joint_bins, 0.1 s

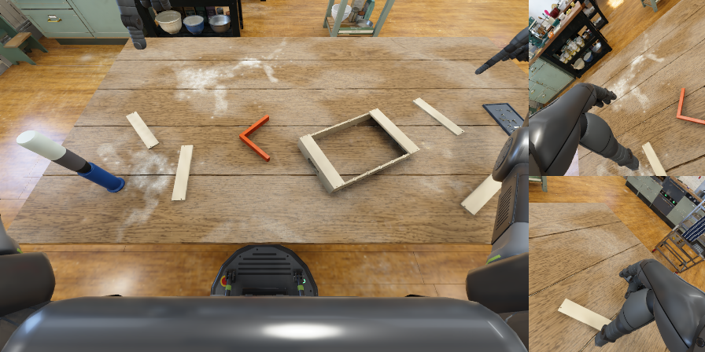R joints 84 44 -18 47 16 -84 40, 639 -627 948, 16 7 -98, 47 -88 1, 72, tips 15 -12 123, 16 105 124, 6 44 74, -9 41 66, -21 39 60. L joints 110 38 -51 107 74 -116 58, 481 170 1109, 0 0 -100, -100 0 0, 96, tips 15 12 123, 21 -106 124, 4 -106 125, -13 -107 122, -28 -104 102. Torso joints 178. Base. Head 0 53. Camera 149 -1 1238, 45 0 -89, 0 -100 0

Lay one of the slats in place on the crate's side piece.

127 128 128 128 128 129 128 185 128 130 129 128 125 128 128 128 128 128 128 128 128 128 128 128 128 128 128 128 128 128 255 128 128 128 128 128 128 128 128 128 128 128 128 128 128 128 128 128 128 128 128 128
